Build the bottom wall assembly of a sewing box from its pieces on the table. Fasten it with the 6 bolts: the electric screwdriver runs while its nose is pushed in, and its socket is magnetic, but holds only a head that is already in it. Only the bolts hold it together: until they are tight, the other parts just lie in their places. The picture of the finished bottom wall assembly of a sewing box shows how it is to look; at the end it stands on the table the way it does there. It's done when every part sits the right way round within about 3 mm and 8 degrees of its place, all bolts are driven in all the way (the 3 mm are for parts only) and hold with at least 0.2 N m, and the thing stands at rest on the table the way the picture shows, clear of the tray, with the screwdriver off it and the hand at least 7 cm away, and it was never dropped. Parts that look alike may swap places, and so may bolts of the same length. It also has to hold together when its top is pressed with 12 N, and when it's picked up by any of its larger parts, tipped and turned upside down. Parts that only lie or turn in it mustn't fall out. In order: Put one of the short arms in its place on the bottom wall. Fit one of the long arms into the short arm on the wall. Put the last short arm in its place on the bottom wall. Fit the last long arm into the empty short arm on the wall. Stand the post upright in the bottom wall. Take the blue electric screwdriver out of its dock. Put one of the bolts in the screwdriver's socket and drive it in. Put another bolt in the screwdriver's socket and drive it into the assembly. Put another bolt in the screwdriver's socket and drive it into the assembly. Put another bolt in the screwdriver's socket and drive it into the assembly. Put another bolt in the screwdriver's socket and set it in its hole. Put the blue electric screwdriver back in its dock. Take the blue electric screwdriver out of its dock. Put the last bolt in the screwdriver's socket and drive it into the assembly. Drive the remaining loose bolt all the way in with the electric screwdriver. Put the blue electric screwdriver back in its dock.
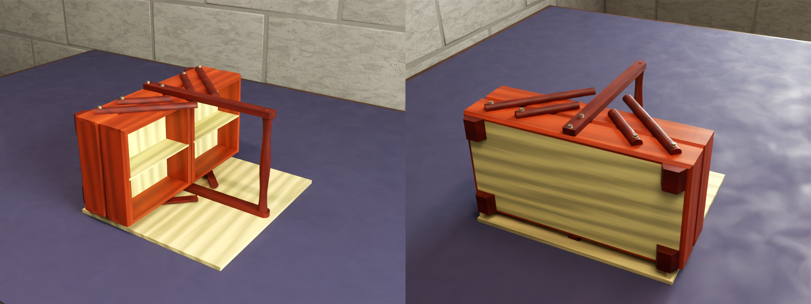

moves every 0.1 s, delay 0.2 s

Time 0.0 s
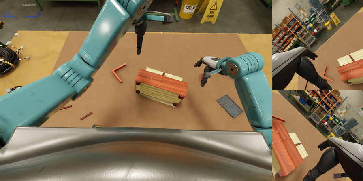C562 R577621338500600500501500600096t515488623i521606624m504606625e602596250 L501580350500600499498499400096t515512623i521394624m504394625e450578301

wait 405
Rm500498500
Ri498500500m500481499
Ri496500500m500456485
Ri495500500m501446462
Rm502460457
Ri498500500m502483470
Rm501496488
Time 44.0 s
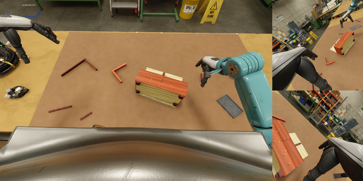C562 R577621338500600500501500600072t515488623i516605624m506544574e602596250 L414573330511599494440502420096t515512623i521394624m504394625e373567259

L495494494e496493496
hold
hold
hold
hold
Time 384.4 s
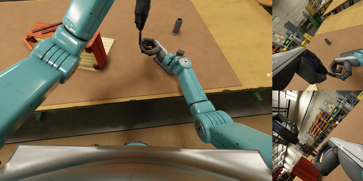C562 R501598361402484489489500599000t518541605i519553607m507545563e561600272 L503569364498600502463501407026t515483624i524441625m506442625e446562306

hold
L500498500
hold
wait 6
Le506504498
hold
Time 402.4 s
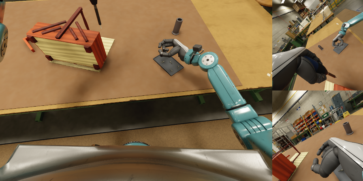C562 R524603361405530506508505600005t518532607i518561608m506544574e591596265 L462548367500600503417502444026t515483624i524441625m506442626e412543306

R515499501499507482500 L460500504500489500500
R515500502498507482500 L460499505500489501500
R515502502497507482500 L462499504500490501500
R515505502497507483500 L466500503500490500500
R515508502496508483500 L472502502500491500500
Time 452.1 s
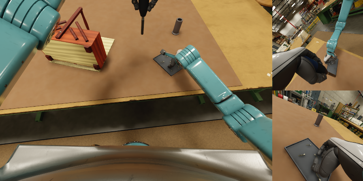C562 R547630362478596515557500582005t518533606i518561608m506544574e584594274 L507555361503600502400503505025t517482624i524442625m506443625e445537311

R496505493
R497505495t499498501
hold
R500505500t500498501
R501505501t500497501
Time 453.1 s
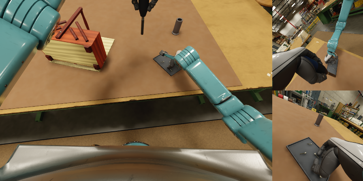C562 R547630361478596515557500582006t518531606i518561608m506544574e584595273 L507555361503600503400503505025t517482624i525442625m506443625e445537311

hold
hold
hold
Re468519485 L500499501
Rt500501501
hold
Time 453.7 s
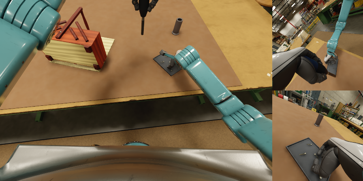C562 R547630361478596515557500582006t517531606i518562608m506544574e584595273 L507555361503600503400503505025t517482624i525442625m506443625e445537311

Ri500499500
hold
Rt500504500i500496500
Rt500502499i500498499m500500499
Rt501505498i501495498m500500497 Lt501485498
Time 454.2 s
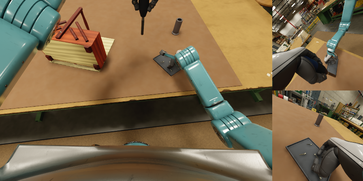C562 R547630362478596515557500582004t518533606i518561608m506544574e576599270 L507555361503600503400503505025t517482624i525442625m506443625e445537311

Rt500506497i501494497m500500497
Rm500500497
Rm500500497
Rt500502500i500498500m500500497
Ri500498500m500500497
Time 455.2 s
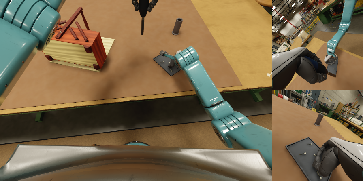C562 R547631362478596515557500582000t518540604i519554605m506544565e576599270 L507555361503600502400503505025t517482624i525442625m506443625e445537311

hold
hold
R500502499t500505498
R500500499i500496498
R500497499
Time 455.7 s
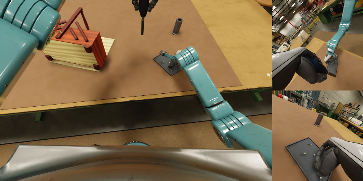C562 R547631361478596515557500582000t518541604i520554606m506545563e576599270 L507555361503600502400503505025t517482624i525442625m506443625e445537311

R500493499
R500490500t501504498
R500489500
R500490500
R500492500t501505498i501495498
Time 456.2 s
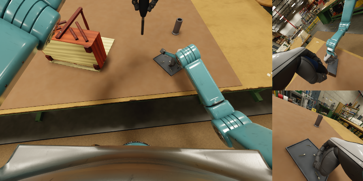C562 R547628361478596515557500582000t518541605i519554606m506545563e576599270 L507555361503600502400503505025t517482624i525442625m506443625e445537311

R500495500 Li498506498
Lt500485497
Ri501495497
hold
Li499507498
hold
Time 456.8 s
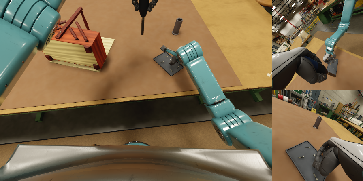C562 R547625361478596515557500582000t518541605i519554607m506545563e576598271 L507555361503600502400503505025t517482624i524441625m506443625e445537311

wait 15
R498496500501498502500
R496491500502496504500
R493485500504493507500
R490481500505490510500
R489478500506488512500
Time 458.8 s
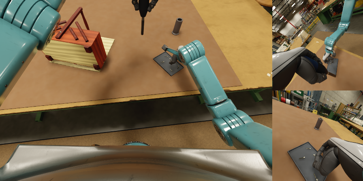C562 R545622361474595516554501584000t518541605i519554607m506545563e577599271 L507555361503600502400503505025t517482624i524442625m506443625e445537311

R488477500506488513500
R487477500506488513500
R486479500506489514500
R485482499505489514500
R485485499505490515500
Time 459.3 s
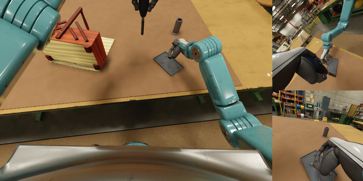C562 R538611361450585517535501594000t518541605i519554607m506545563e581598269 L507555361503600502400503505025t517482624i524442625m506443625e445537311

R484489500504491516500
R482493500503492516500
R481494500502493517500
R482494500502493517500
R482494500503492517500
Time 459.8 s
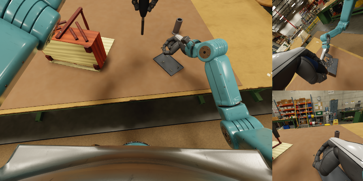C562 R528604361427567512518502598000t518541605i519553607m506545563e582599267 L507555361503600502400503505025t517482624i524442625m506443625e445537311

R481494500503492517500
R481495500502493517500
R482495500502494517500
R483497501502494517500
R483499501501495517500
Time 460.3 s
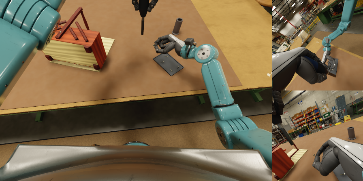C562 R518600361409541503504502600000t518541605i519554607m506545563e579600267 L507555361503600502400503505025t517482624i524442625m506443625e445537311

R483499500500496518500e488502502
R483500499499496519500e490501502
R484500500499496518500e489501504
R483501500499496518500e485500505
R484501500500497516500 L500501500
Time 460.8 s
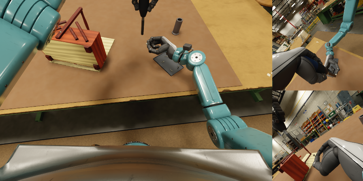C562 R507597360400506494494501600000t518541605i519553607m506545563e571601268 L507555361503600502400503505025t517482624i524442625m506443625e445537311

R487500500500498514500 L500503500
R491500500500498510500 L499509499
R495500500499499505500 L499515500501500500500
L499519500
R500500500500500500500 L499517500
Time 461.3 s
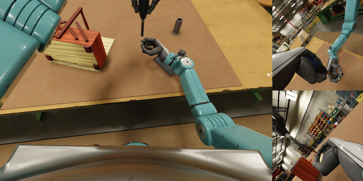C562 R502597360402485490490500600000t518541605i519553607m506545563e563601270 L507558361503600503400503505025t517482624i524442625m506443625e444538311

R500500500 L499510500
L500503500
hold
L500499499
hold
hold
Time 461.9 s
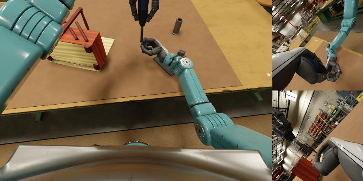C562 R502597360402485490490500600000t518541605i519553607m506545563e562601270 L506564361503600503400503505025t517482624i524442625m506443625e443543311

hold
L500499500
hold
hold
hold
hold
hold
R500499500
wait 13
L499501500501500500500
L497505500
L497505500501500500500
L498502500
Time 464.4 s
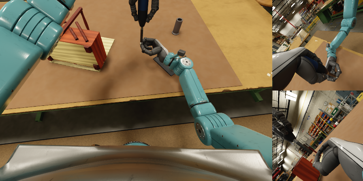C562 R502597360402485490490500600000t518541605i519553607m506545563e562601270 L506565361504600504400503505025t517482624i524442625m506443625e442545310

hold
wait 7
Lt499485498
hold
hold
hold
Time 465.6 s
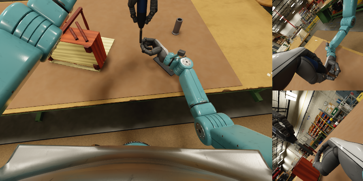C562 R502597360402485490490500600000t518541605i519553607m506545563e562601270 L505566361504600505400503505025t517482624i524442625m506443625e441545310

Lt500485497
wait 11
L501500501
hold
L500500501
hold
L499500499
L499500498
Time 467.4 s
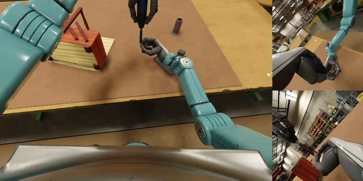C562 R502597360402485490490500600000t518541605i519553607m506545563e562601270 L505566361504600505400503505025t517482624i524442625m506443625e442545310

L499500497t501485498
L500500498
L502500499
hold
L502499501
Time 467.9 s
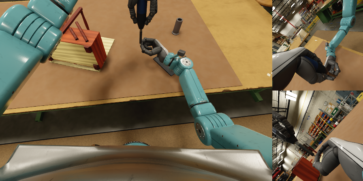C562 R502597360402485490490500600000t518541605i519553607m506545563e562601270 L505567361504600505400503505025t517482624i524442625m506443625e441546310

hold
L500499501
L499500501
L498500500
L498499499
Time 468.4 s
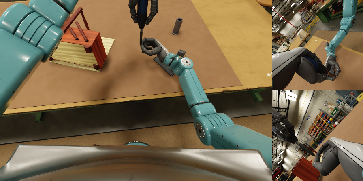C562 R502597360402485490490500600000t518541605i519554607m506545563e562601270 L506567361503600504400503505025t517483624i524442625m506443625e442546310

L499499499
Ri501494496 L500500499t500485497
L501500499
hold
L501499500
Lt500485498
hold
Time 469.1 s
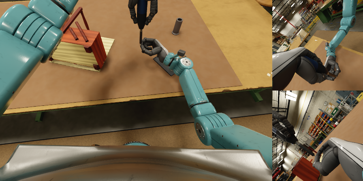C562 R502597360402485490490500600000t518541605i519553607m506545563e562601270 L505567361504600505400503505025t517482624i524442625m506443625e441546310

L500499500500498500500
L499500501500490500500
L499500501500483500500
L500499501500481500500
L500499501500481500500
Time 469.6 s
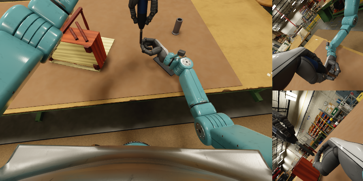C562 R502597360402485490490500600000t518541605i519553607m506545563e562601270 L505567361503600505400503499025t517482624i524442625m506443625e440547310

L500500501500480500500
L499500501501480500500
L499500501500481500500
L499499501500481500500
L500499501500480500500
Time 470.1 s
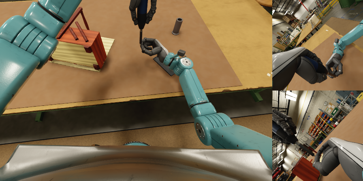C562 R502597360402485490490500600000t518541605i519554607m506545563e562601270 L505567362501600506408503461025t517482624i524442625m506443625e435552309

L499499501500480500500
L499500501500480500500
L499500501500481500500
L500500500500481500500
L500499500500481500500
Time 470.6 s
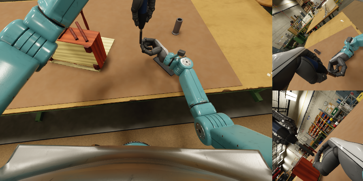C562 R502597360402485490490500600000t518541605i519554607m506545563e562601270 L505567362499600505425502433025t517482624i524442625m506443625e434553309

L499499501500480500500
L499499501500482500500
hold
L500499499500497501500
hold
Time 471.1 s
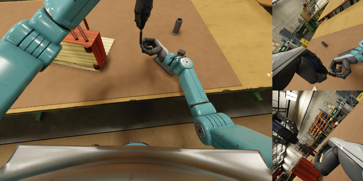C562 R502597360402485490490500600000t518541605i519553607m506545563e562601270 L504567363497600504454502411025t517482624i524442625m506443625e437553309

hold
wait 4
Le531534489
Le531534489
Le531533489
L500499500
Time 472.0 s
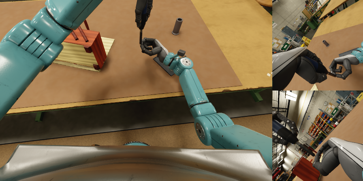C562 R501597360402485490490500600000t518541605i519553607m506545563e562601270 L504567363496600504455502411025t517482624i525442625m506443625e437553309

hold
hold
L499499500
hold
L501498500
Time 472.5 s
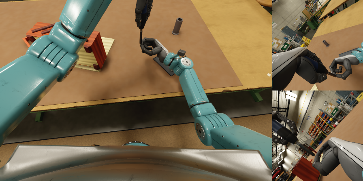C562 R502597360402485490490500600000t518541605i519553607m506545563e562601270 L504567363496600504455502411025t517482624i524442625m506443625e445561306

hold
L500498500
L500498500
hold
hold
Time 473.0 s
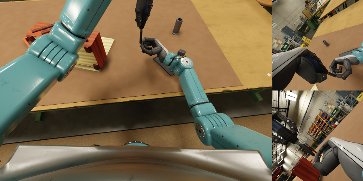C562 R502596360402485490490500600000t518541605i519553607m506545563e562601270 L504567363496600504455502411025t517482624i524442625m506443625e445560306

hold
Lm499509495
hold
Lt499485497
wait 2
Le505504497
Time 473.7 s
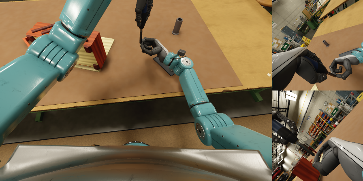C562 R502596360402485490490500600000t519541605i519553607m506545563e562601270 L504567363496600504455502411025t517482624i524442625m506443625e445560306

hold
hold
hold
hold
hold
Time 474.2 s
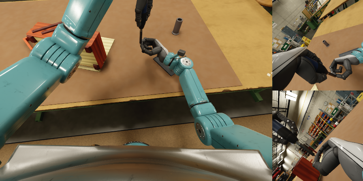C562 R502597360402485490490500600000t519541605i519553607m506545563e562601270 L504567363496600504455502411025t517482624i524442625m506443625e447562306

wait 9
Rt499504498
Rt500502499i501497498
Rt500499500i500501500
Li498507497
Rt500498500i499502500
R500500500t500497500i499502500
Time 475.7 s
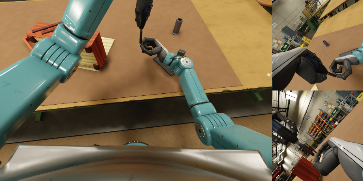C562 R502597360402485490490500600000t519540605i519554607m506545563e562601270 L504567363496600504455502411025t517482624i524442625m506443625e447562306

Rt500496500i499504500
Rt500495500i500505500m500501503 Lt500485498
Rt499496501i499504501m500500506
Rm500500506
Rm500500506
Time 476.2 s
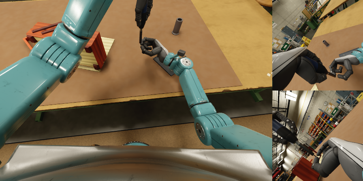C562 R502597360402485490490500600002t518535605i518559607m506545565e562601270 L504567363496600504455502411025t516482624i524442625m506443625e447561306

Rt500499500m500500503 L500498500
Rt500499500m500500502 L500496500e497497502
Rm500500502 L500494499
L500492500e494492503
L500490500
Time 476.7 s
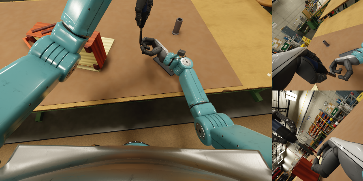C562 R502597360402485490490500600005t518533606i518561608m506545571e562601270 L504566363496600504455502411025t516482624i524442625m506443625e447561306

R500500499m500499501 L500488500e495488504
L500491500
Rm500499501 L500495500
L500498499
hold
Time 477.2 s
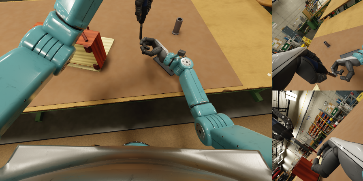C562 R502597360402485490490500600004t518533606i518561608m507544573e562601270 L504561363496600504455502411025t516482624i524442625m506443625e445556308

hold
L500499500
hold
hold
hold
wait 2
